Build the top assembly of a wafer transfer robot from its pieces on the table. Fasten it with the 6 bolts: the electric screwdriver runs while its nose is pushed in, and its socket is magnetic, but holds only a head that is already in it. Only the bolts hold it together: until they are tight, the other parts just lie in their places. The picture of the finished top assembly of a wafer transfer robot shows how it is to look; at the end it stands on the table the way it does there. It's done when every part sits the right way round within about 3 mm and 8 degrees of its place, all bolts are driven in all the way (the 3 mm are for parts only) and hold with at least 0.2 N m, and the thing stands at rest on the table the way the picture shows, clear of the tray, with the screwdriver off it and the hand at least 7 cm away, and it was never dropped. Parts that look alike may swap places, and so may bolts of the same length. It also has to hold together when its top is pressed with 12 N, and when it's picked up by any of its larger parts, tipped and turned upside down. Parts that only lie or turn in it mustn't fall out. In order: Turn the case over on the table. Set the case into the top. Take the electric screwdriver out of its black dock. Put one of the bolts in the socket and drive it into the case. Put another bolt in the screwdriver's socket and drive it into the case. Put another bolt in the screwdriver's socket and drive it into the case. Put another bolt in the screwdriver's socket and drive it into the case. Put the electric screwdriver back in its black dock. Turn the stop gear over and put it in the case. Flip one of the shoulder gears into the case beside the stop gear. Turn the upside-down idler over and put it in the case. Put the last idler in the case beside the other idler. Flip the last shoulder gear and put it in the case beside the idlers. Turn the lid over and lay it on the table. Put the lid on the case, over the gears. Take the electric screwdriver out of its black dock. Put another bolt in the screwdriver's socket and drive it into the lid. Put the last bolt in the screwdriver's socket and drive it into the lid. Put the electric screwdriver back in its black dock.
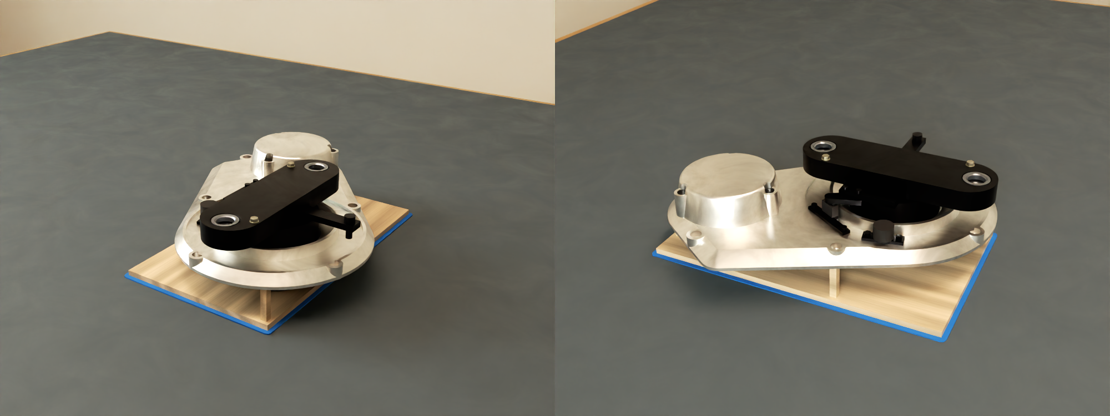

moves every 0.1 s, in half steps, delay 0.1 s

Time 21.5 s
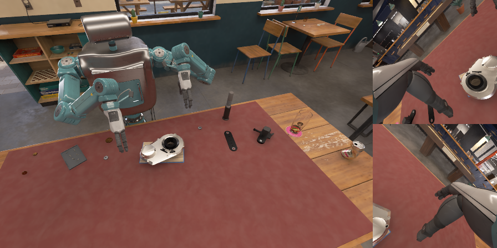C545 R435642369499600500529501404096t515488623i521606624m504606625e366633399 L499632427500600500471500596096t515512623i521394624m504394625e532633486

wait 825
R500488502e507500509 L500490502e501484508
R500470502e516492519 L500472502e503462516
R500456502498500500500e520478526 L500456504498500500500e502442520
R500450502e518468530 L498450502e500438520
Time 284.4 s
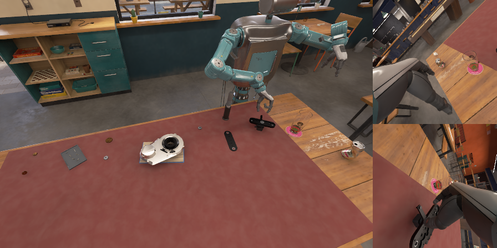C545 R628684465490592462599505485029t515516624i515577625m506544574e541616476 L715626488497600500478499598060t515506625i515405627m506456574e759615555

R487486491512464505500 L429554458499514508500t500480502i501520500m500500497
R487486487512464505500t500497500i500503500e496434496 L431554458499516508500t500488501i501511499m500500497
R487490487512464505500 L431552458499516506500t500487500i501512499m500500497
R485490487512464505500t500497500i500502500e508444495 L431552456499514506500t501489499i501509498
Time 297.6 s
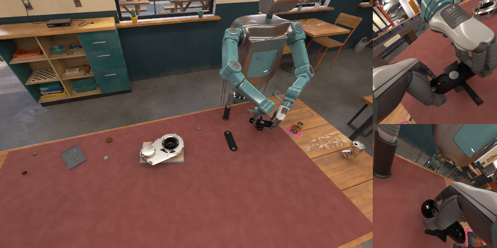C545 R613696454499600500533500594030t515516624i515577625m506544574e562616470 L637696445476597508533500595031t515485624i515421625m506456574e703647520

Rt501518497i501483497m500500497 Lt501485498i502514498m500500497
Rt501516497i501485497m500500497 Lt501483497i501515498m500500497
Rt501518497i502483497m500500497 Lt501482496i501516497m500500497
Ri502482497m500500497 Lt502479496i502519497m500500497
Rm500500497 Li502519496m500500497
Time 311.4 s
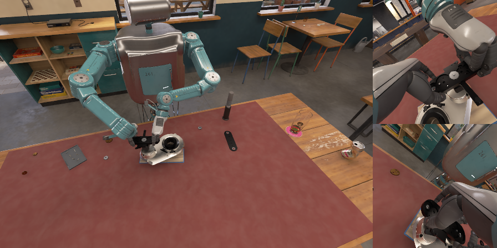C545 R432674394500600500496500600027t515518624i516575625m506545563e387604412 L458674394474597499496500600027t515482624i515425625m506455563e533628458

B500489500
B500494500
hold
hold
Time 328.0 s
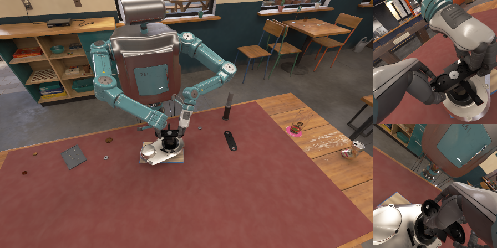C545 R466676409500600500497500600027t515518624i516575625m506545563e411609415 L492677409474597499498500600027t515482624i515425625m506455563e560625481

R500506500500498500500 L500506502
R500508500 L500508502
R500508500t501519496 L500508500
R500510500 L498510500
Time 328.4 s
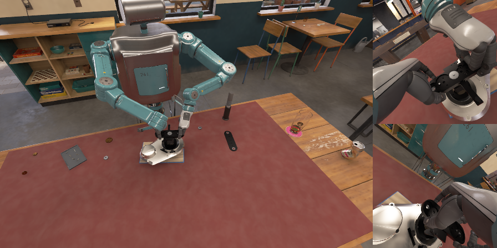C545 R466678409500600500496500600027t515518624i516575625m506545563e412610415 L492679409473596499497500600027t515481624i515425625m506455563e560626482

R500510500 L500510500
R500510500 L500510502e500500496
R500508500 L500508502
R500510500 L500508500
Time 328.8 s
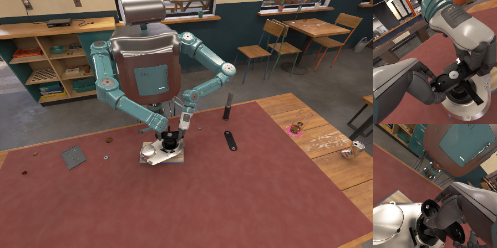C545 R466681408500600500496500600027t515518624i516575625m506545563e412612415 L492681409474596499497500600027t515481624i515425625m506455563e560627482

R500508500e506498503 L500508500t502479495
R500510502 L498510502
R502508500 L500510500
R500510500 L500510500
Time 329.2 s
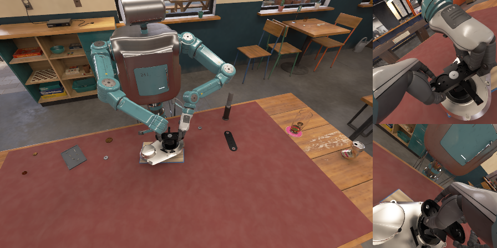C545 R466683408500600500496500600027t515518624i516575625m506545563e413612416 L492683409473596499497500600027t515481624i515425625m506455563e559628482

R500510500 L500510500
R500510502 L498510500
R500510502 L498508500
R500510500 L498508502
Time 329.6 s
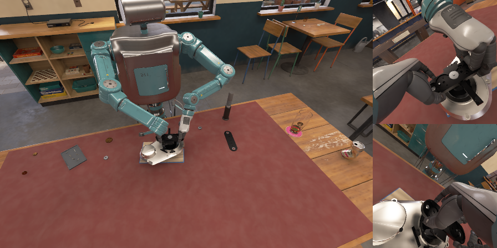C545 R466686408500600500496500600027t516518624i516575625m506545563e414614417 L492686409473596499497500600027t515481624i515425625m506455563e559629482

R502510500 L500510502
R502508500 L500508500
R500504502 L500504498
R500502502i501483496
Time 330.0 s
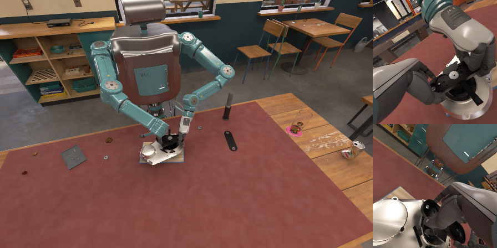C545 R466688408500600500496500600027t516518624i516575625m506545563e415616417 L492688409474596499497500600027t515481624i515425625m506455563e558630482

L500502500
R500500500 L500502500
R500500500 L500502500
R498502500 L500502500
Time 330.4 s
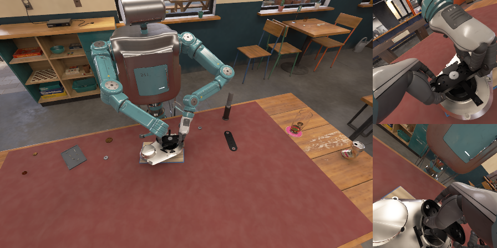C545 R466689409500600500496500600027t516518624i515575625m506545563e415616417 L492689409473596499497500600027t515481624i515425625m506455563e558631482

R500502500 L500502500
R500504500 L500504502
R500506502 L502506502
R500508502 L502510502
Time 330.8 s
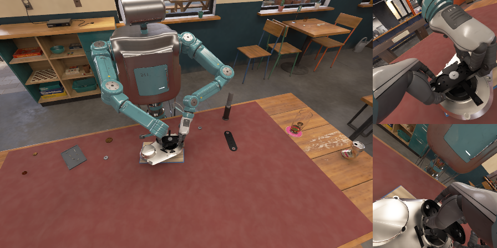C545 R466690409500600500496500600027t515518624i515575625m506545563e415617418 L492690409473596499497500600027t515481624i515425625m506455563e558631482

R500510502 L502510500
R500510502 L500510500t502479496
R500508500 L500508500
R500504500
